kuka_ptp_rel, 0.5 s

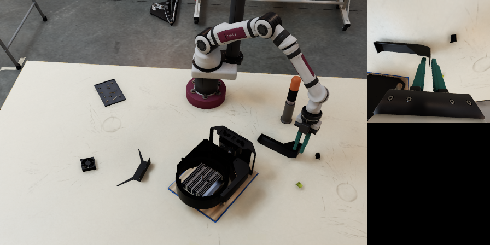R joints -54 48 84 -29 55 79, 316 358 61, 16 -9 -98, 50 87 0, 14. Camera 1338 30 1267, -68 -6 -73, -9 100 0

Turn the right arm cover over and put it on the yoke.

PTP_REL {A1 -1.99, A2 0.58, A3 -0.14, A4 -5.72, A5 0.90, A6 5.43}
